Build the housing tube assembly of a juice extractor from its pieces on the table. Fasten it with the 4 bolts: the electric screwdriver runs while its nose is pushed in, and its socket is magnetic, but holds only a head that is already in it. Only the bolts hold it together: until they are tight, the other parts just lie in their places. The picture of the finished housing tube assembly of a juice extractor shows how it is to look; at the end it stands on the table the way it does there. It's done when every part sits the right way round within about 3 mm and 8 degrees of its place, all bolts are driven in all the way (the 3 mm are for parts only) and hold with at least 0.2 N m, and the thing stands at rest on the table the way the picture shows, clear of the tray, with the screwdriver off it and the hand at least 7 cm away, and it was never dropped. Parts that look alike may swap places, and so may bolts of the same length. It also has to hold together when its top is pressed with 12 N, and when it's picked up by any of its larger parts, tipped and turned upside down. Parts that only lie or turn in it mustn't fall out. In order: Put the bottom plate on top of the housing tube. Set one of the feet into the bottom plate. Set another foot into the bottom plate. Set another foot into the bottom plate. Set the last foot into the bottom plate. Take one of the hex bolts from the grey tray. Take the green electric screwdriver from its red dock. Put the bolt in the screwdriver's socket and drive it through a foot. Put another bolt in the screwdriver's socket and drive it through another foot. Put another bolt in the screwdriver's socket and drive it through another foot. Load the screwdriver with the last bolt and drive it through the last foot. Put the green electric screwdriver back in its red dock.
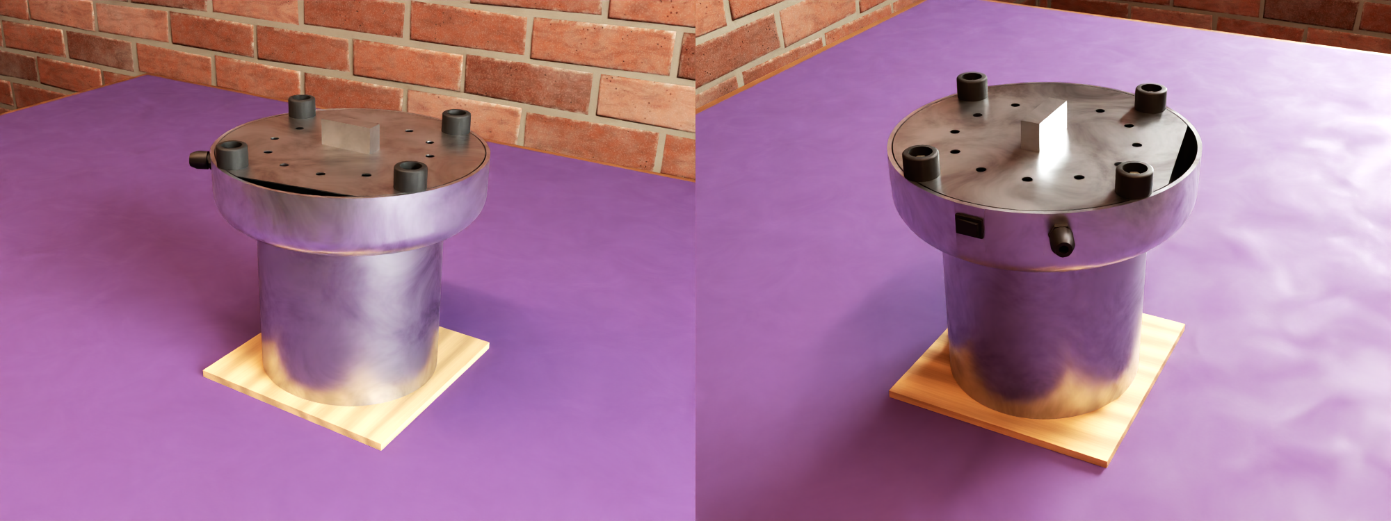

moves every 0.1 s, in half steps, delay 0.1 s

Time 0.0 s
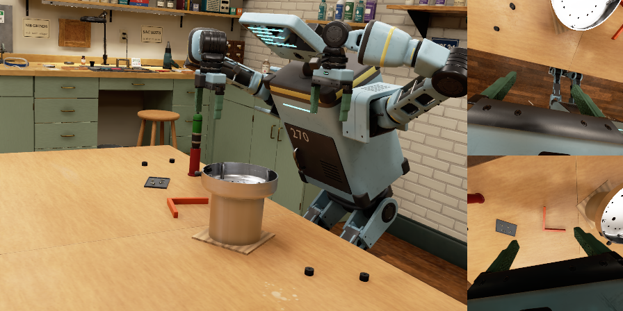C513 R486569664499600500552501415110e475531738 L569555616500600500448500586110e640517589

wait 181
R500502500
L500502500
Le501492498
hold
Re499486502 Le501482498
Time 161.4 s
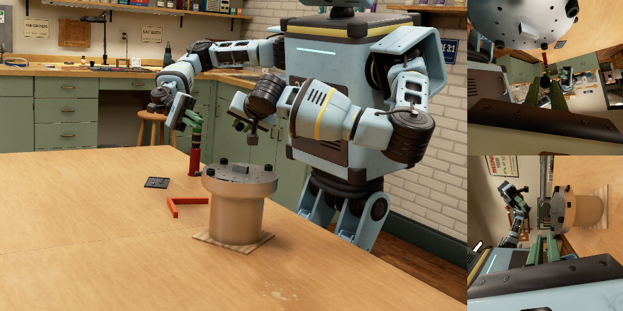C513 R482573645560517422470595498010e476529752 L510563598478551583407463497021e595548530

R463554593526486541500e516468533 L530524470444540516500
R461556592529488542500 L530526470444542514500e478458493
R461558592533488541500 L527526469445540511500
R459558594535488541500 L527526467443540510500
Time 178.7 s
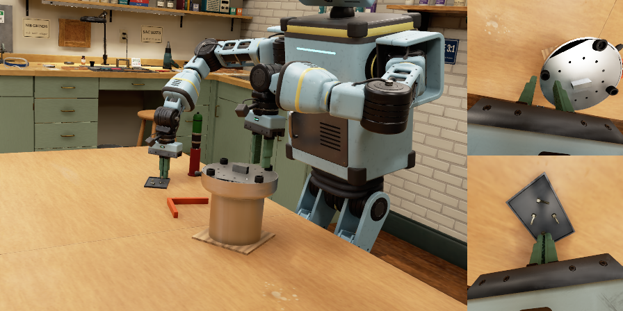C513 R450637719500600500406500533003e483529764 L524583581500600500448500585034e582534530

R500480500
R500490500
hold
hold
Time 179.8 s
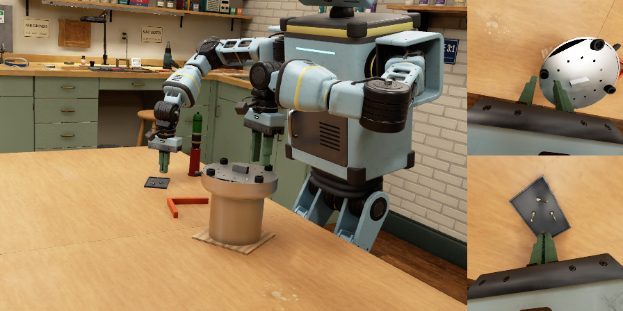C513 R449633719500600500406500533003e484527767 L524582582500600500448500585034e582533531

R500500502 B499486500
B499483500
B499480500
B499477500
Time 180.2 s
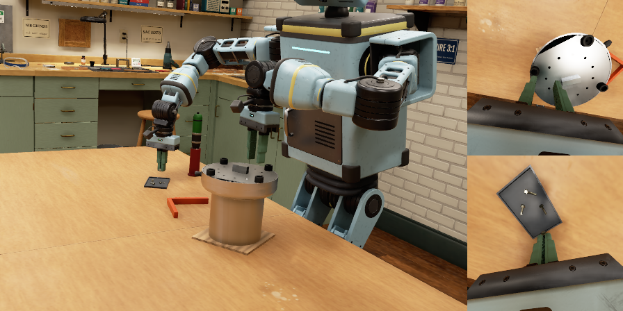C513 R446633725500600500406500533003e482527772 L521582587500600500448500585034e579533536

B498474500
B498472500
B498470500
B498468500
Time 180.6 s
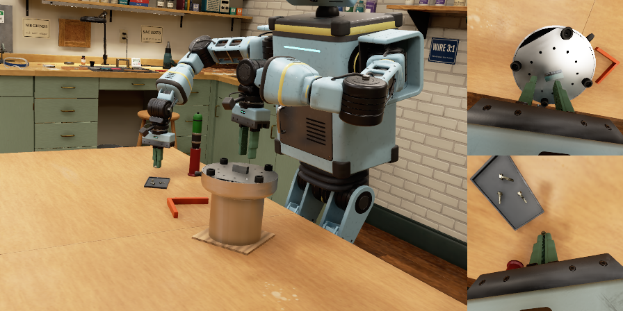C513 R441633736500600500406500533003e476527782 L515582598500600500448500585034e574533546

B498466500
B498465500
B498464500
B497463499
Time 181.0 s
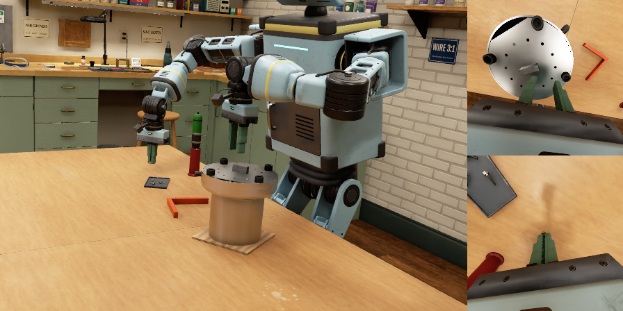C513 R434633749500600500406500533003e470527794 L508582611500600500448500585034e567533559

B497461499
B497461500
B498460500
L500500500 B498461500
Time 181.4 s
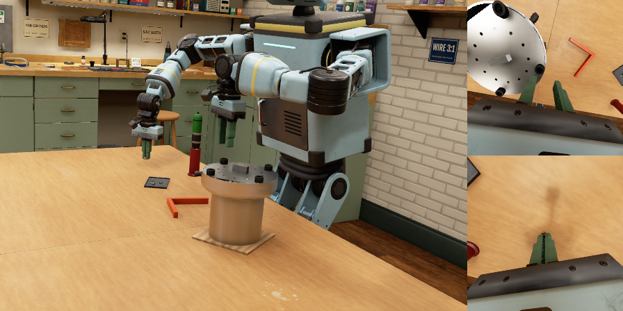C513 R426633764500600500406500533003e462527809 L501582626500600499448501586034e559533574

B498461500
B497461500
B497462500
B498463500
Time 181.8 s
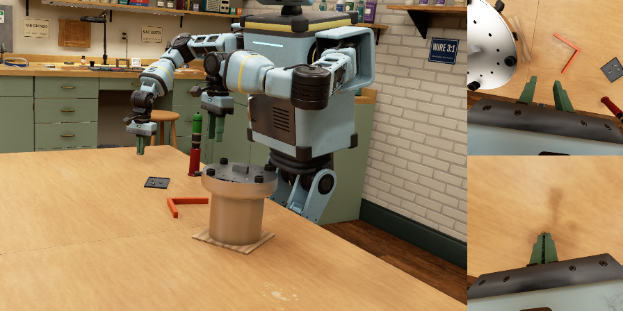C513 R418633779500600500406500533003e454527825 L493582641500600500448500586034e551533589

B498464500
B498465500
B498467500
B498470500
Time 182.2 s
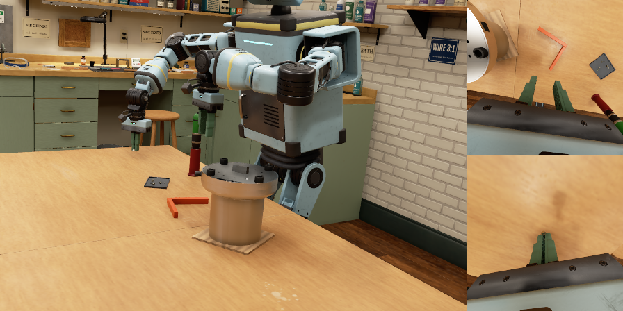C513 R411633793500600500406500533003e447527839 L485582655500600499448500586034e544533603

B498472500
B498474500
B498476500
B499479500
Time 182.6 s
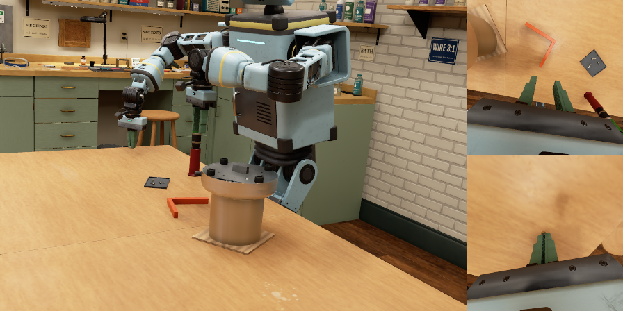C513 R406633804500600500406500533003e441527850 L480582666500600499448500586034e538533614

B499481500
B499484500
B499488500
B499491500
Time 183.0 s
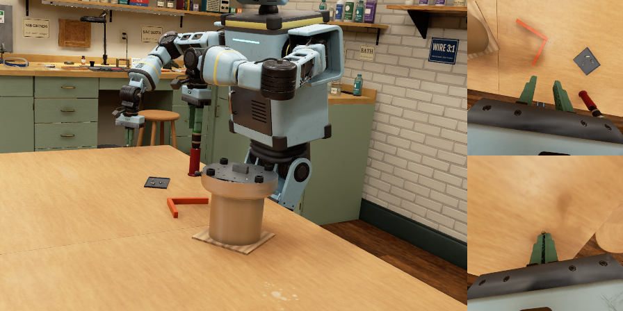C513 R402633811500600500406500533003e437527857 L476582673500600499448501586034e534533621

B500494500
hold
hold
hold
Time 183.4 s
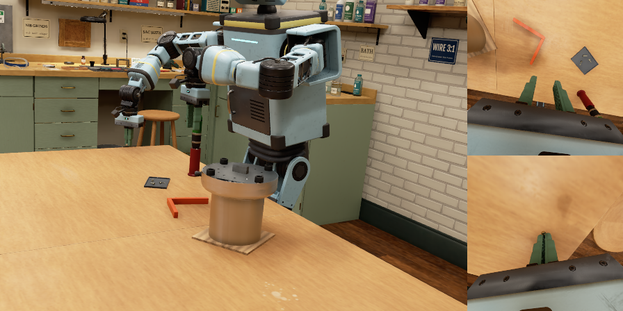C513 R401633812500600500406500533003e436527860 L475582674500600499448501586034e533533624

hold
hold
hold
hold
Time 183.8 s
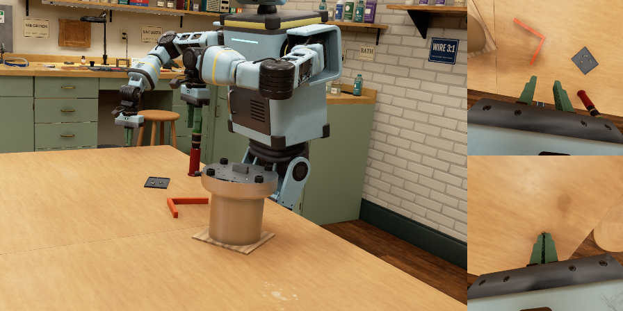C513 R401633812500600500406500533003e436527859 L475582674500600499448500586034e533533624

hold
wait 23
L501500504500502500500
L501498512500504500500
L500494527500510500522
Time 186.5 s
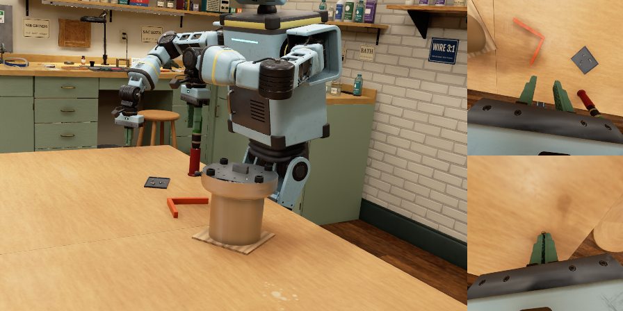C513 R401633812500600500406500533003e436527859 L476582675500600500449500586034e533533624

L501490545502520501500
L501484562502530501500
L501476578502542501500
L501472590502554501500
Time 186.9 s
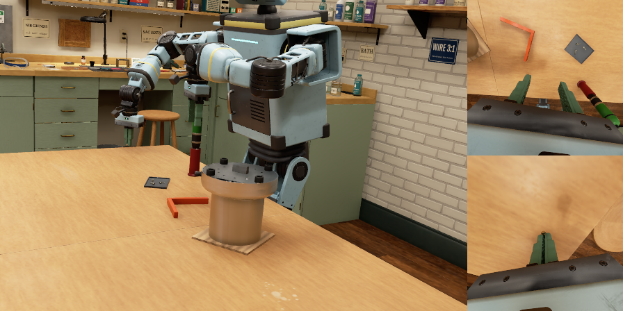C513 R401633812500600500406500533003e436527859 L476579686499600501465499594056e527533626

L503470596502560501500
L503470598502564501500
L503468596502568501500
L504470594500568500500
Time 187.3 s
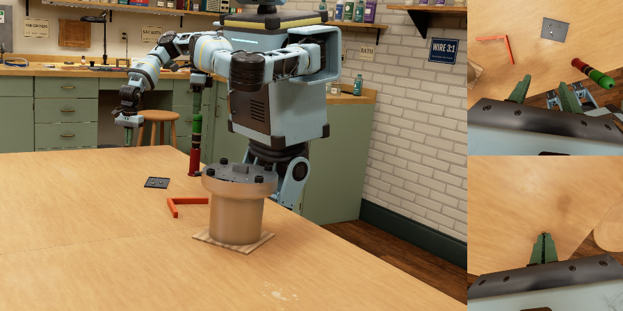C513 R401633812500600500406500533003e436527859 L476573706499600503511497599056e513531636

L504472594498568500500
L502474594499566502500
L500478595498564500500e442454576
L502488592498558500500e449452576
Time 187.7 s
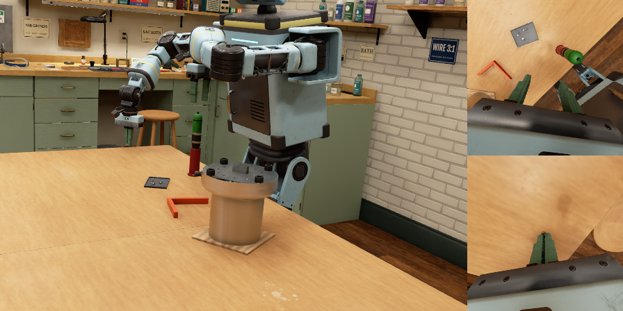C513 R401633812500600500406500533003e436527859 L477567727500600502558499581056e498527650

L502504586498548500500
L502522567500538500500
L502538543500530500500
L503542520500520500500
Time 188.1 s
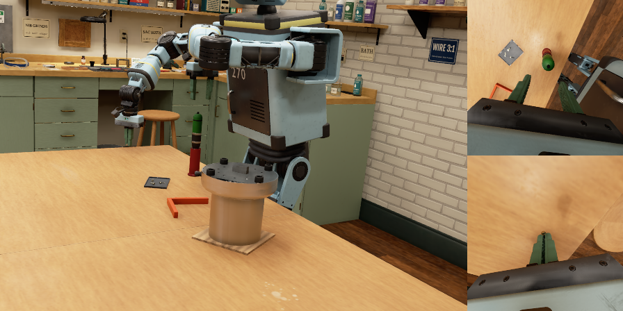C513 R401633812500600500406500533003e436527859 L477569743500600500582500557056e489521666

L501534506
L500520500
hold
hold
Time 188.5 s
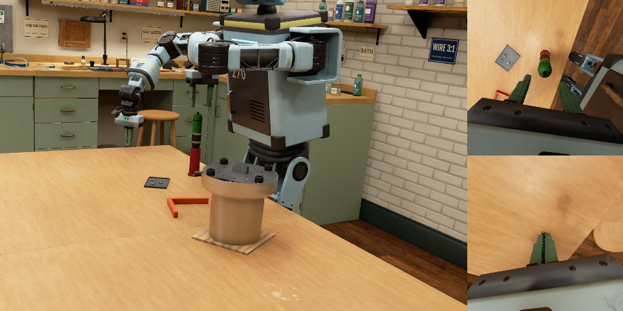C513 R401633812500600500406500533003e436527859 L477575745500600500586500552056e488525669

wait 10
L500504500
L498512500
L497524503
L493544506
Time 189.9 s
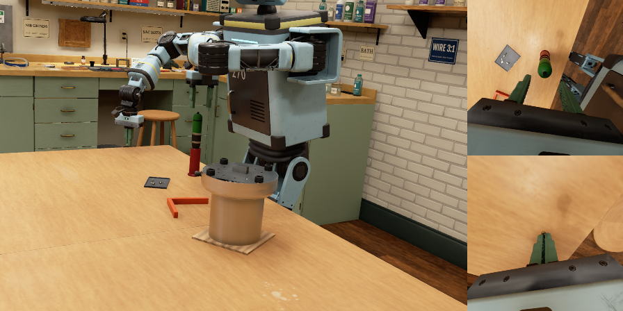C513 R401633812500600500406500533003e436527860 L477576745500600500585500552056e488526669

L491558506
L495568505499500502500
L497566503
L499554502
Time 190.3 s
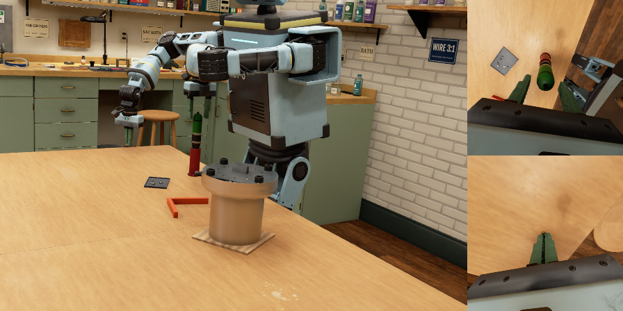C513 R401633812500600500406500533003e436527859 L476588746500600500585500552056e488532670

L500540500
L500530500
L498520500
L500510502
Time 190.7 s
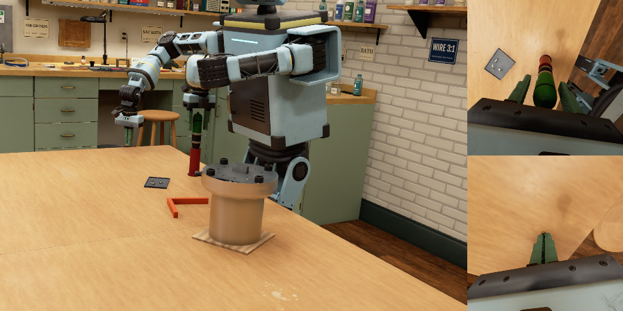C513 R401633812500600500406500533003e436527860 L475598746499600499585501552056e489536671

hold
hold
L500500500500500500460
L500500498500500500460
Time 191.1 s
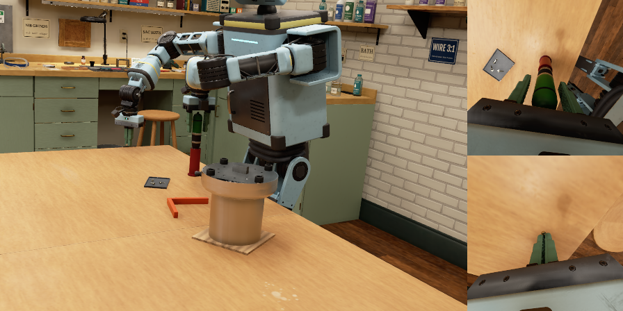C513 R401633812500600500406500533003e436527860 L476599746499600500585501552056e489537671

L500500500500500500460
L500500500500500500490
L500500500500500500490
L500500500500500500490
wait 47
L500494500
L500486500
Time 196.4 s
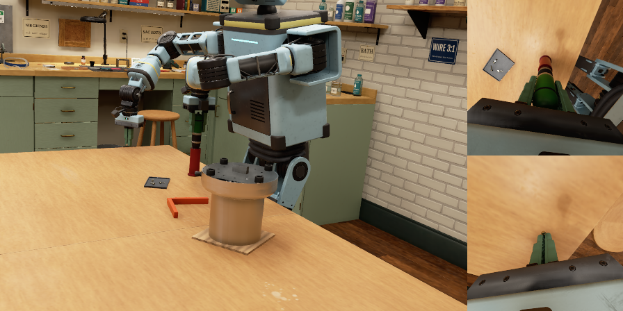C513 R401633812500600500406500533003e436527860 L476599746499600500585501552035e489537671

L500470500
L498452500
L498434500
L498420500
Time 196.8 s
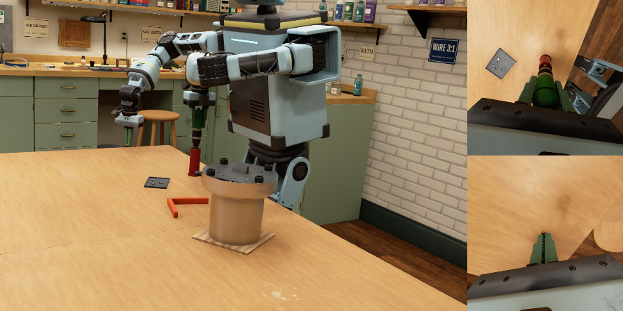C513 R401633812500600500406500533003e436527860 L476595746499600499585501552035e489534671

L498412500
L500410500
L502418500
L500432500
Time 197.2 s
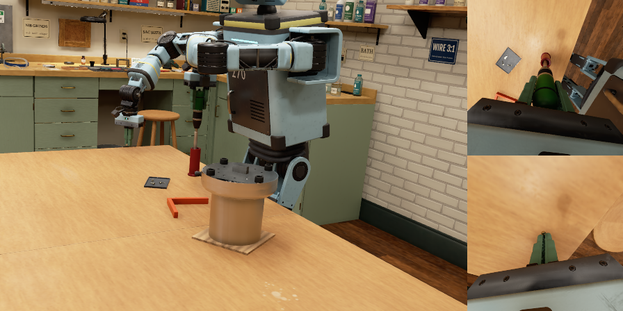C513 R401633812500600500406500533003e436527860 L475578746499600500585501552035e487524670

L500452502
L500468500
L500482500
hold
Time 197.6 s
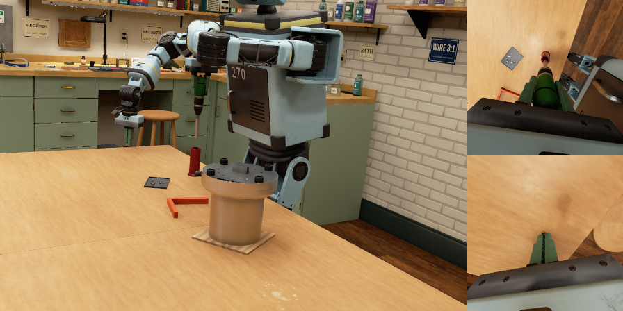C513 R401633812500600500406500533003e436527860 L475564746499600499585501552035e487518671

hold
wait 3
B500501500
B500504500
B500507500
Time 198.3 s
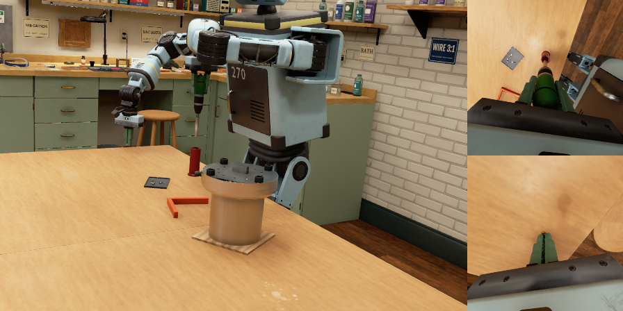C513 R401633812500600500406500533003e436527859 L475564746499600499585501552035e487518671

B501510500
B501513500
B501517500
B501520500
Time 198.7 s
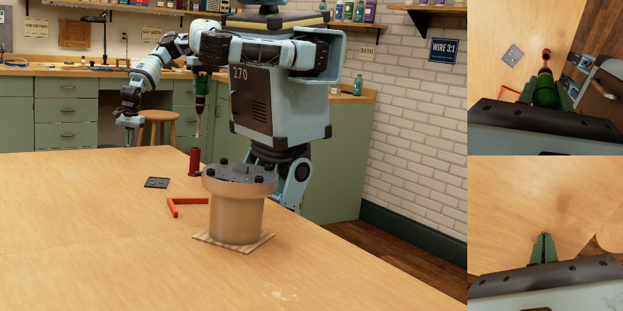C513 R403633809500600500406500533003e438527856 L477564743499600499585501552035e489518667

B501522500
B501524500
B502527500
B502529500
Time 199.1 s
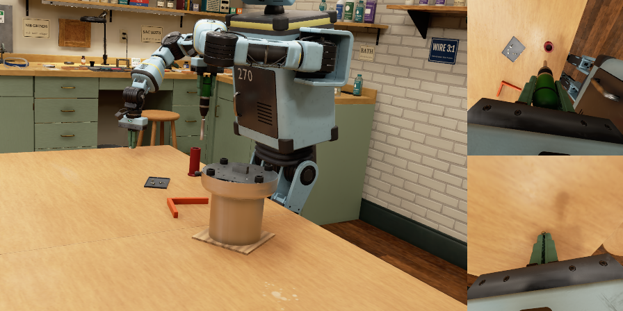C513 R407633801500600500406500533003e442527848 L481564735499600499585501552035e493518659

B502531500
B501533500
B502535500
B502537500
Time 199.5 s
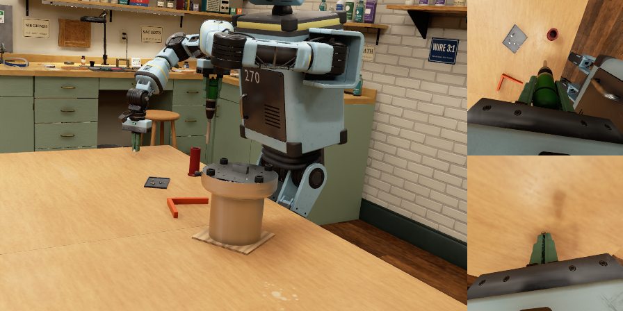C513 R414633788500600500406500533003e449527836 L488564722499600500585501552035e500518647

B502538500
B502538500
B502539500
B502539499
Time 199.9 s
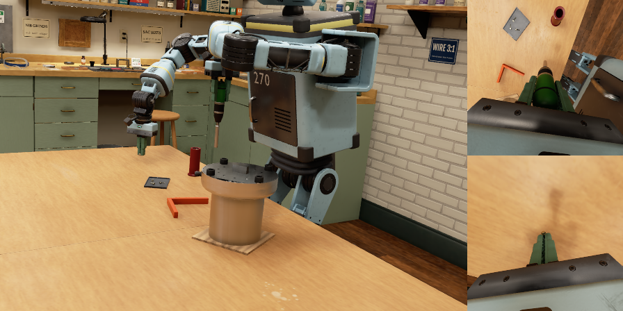C513 R421633776500600500406500533003e456527821 L495564710499600500585501552035e507518633

B502539499
B502539500
B502539500
B502539500
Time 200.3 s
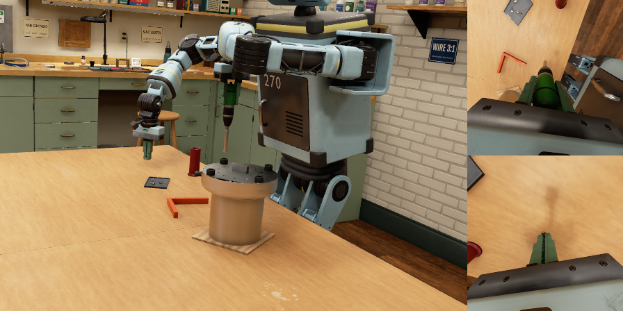C513 R430633759500600500406500533003e465527806 L504564693499600500585501552035e515518618

B502538500
B502536500
B502535500
B502533500
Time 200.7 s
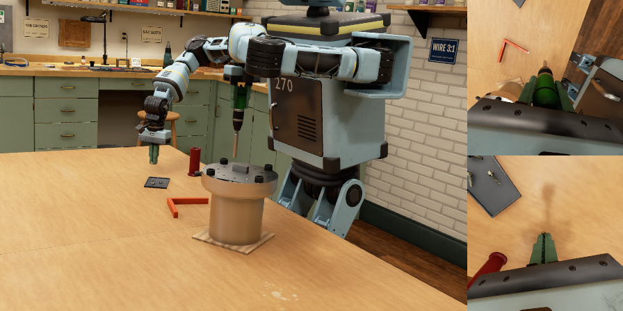C513 R437633746500600500406500533003e472527792 L511564680499600500585501552035e523518603

B502531500
B502529500
B501528500
B501525500
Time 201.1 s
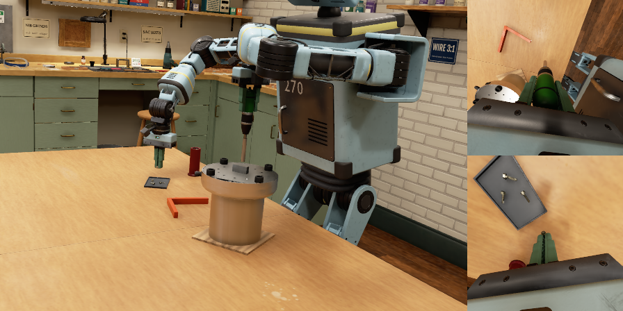C513 R444633732500600500406500533003e479527780 L518564666499600500585501552035e529518591

B501522500
B501519500
B501517500
B501514500
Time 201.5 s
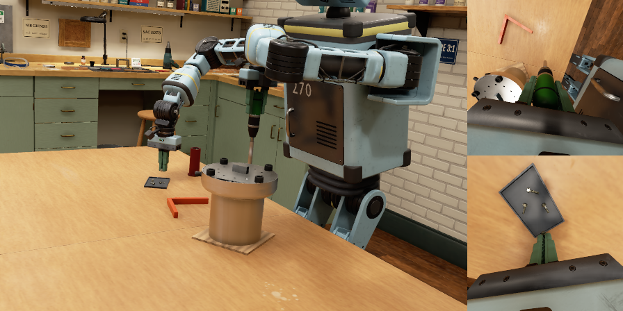C513 R449633723500600500406500533003e484527771 L523564657499600500585501552035e534518582

B501511500
B500507500
B500504500
hold
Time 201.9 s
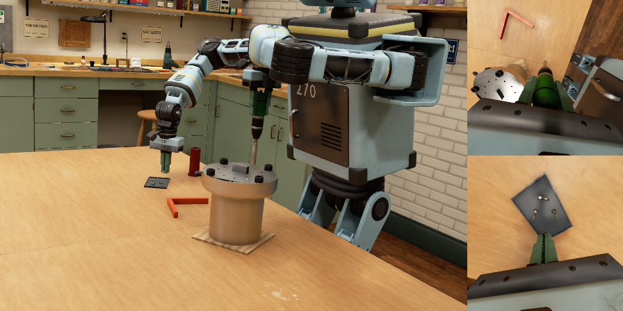C513 R451633719500600500406500533003e486527766 L525564653499600500585501552035e537518578

hold
hold
hold
hold
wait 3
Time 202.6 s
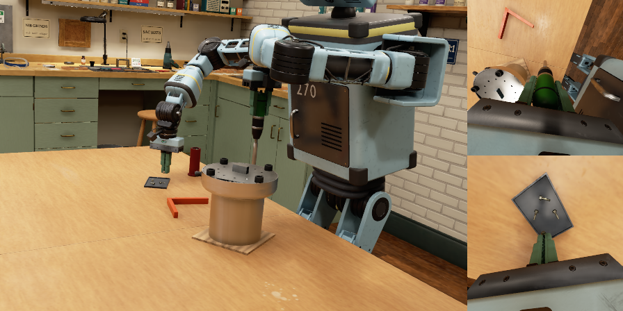C513 R451633719500600500406500533003e486527766 L525564653499600500585501552035e537518577

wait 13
R502496491498498500500 L494496493502496500500
R505490480496496499500 L488492486504490499500
R509482463493492498500 L479486474508478498500
R513476445488488495500 L470482462512466499500
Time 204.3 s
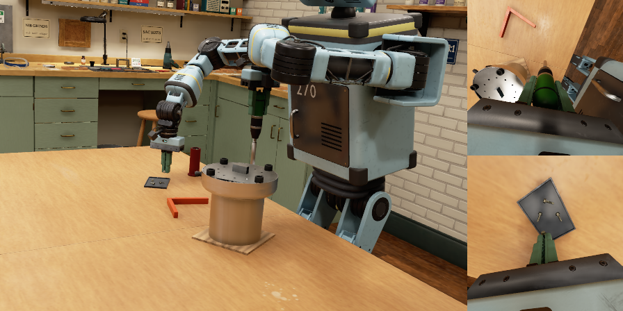C513 R452631716500600498405501531003e486527766 L523563651500600502583499556035e537518576

R519468427482482494500 L461478452516452498500
R522460414478478493500 L456476447520442497500
R525456407473474492500 L455474449522440497500
R526454403469472493500 L458476453521438495500
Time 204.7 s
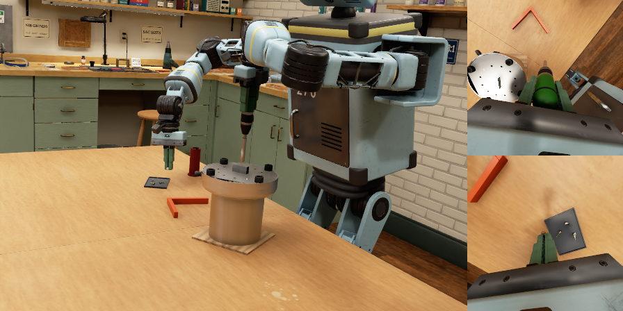C513 R456624700506599485402509517003e485527765 L515558640498599515556489582035e543519564

R526454403468470494500e486494483 L458476453521436495500
R526454403466468494500 L458476453524438496500
R526452403464468494500 L457476451524438496500
R526452405462468495500 L456474447523438494500
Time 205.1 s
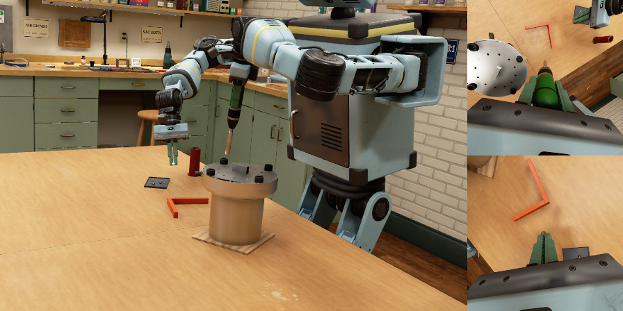C513 R462614679517592464402514490003e482526761 L506554630492595529512472595035e550522553

R527452407462470497500 L454474445525440494500
R528452405465472498500 L454476445525442494500
R529452407465472498500 L457476449521450495500
R527452409467474498500e482512459 L462476454516462498500
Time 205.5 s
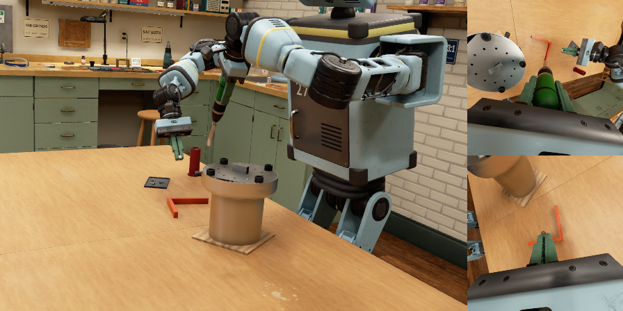C513 R468605661528581448406512468003e478528755 L497549620482590539474457586035e557525546

R526456413469480499500 L472482468512474499500
R527460417473484500500 L483488481506486501500
R525474434482488500500 L494498493502494500500
R519476450488492501500
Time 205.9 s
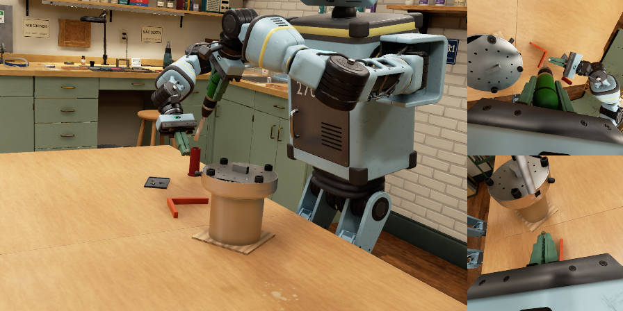C513 R474594640539566436413502450003e475532746 L491546612474587542455450575035e560525543

R513482470492496500500
R510482483
R508482490 L500498500
R506482492 L500498500502500500500
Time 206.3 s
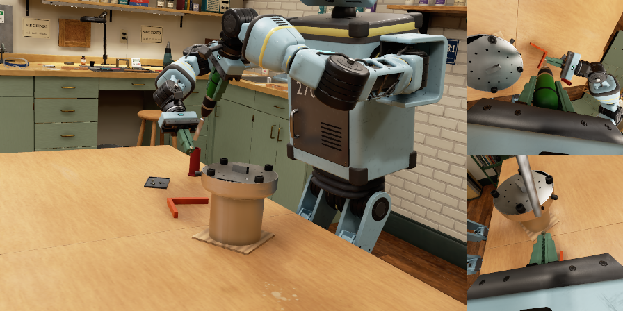C513 R477590634540563434415500448003e473533742 L490546612474587542455451574035e560525543

R504486493
R503488495
hold
R500498500
